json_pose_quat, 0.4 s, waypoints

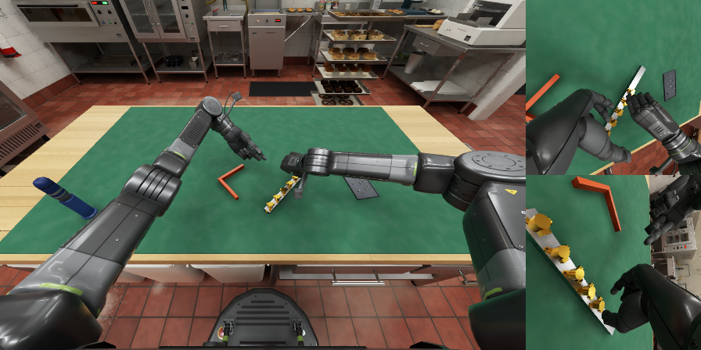R 566 -126 65, 37 -33 -87, 56 82 -7, 18, tips 15 24 124, 15 70 125, 6 43 74, -10 40 66, -21 39 60. L 567 8 167, -64 -73 -26, -51 14 85, 68, tips 15 0 125, 19 -96 127, 4 -70 119, -10 -40 66, -22 -39 59. Base. Head 0 46. Camera 105 -1 593, 65 0 -76, 0 -100 0
{"right": {"position": [0.566, -0.126, 0.065], "rotation": [0.232, 0.277, 0.926, -0.110], "gripper": 0.018, "thumb": [0.015, 0.024, 0.124], "index": [0.015, 0.070, 0.125], "middle": [0.006, 0.043, 0.074], "ring": [-0.010, 0.040, 0.066], "little": [-0.021, 0.039, 0.060]}, "left": {"position": [0.567, 0.008, 0.167], "rotation": [0.605, 0.651, -0.453, -0.068], "gripper": 0.068, "thumb": [0.015, 0.000, 0.125], "index": [0.019, -0.096, 0.127], "middle": [0.004, -0.070, 0.119], "ring": [-0.010, -0.040, 0.066], "little": [-0.022, -0.039, 0.059]}, "base": [0.000, 0.000, 0.000], "head": [0.000, 0.797]}

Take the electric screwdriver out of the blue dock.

{"right": {"ring": [-0.010, 0.041, 0.065]}, "left": {"gripper": 0.096, "thumb": [0.015, 0.012, 0.123], "index": [0.024, -0.106, 0.125], "middle": [0.007, -0.107, 0.125], "little": [-0.021, -0.040, 0.059]}}
